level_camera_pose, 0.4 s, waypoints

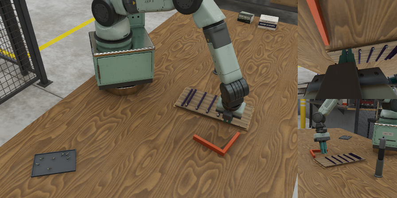R 321 763 785, 16 93 33, -89 0 45, 6. Camera 809, 1 65 76, 100 -1 0
R580691446516593533411500545006

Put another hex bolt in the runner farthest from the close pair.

R581691446517593533411500545000
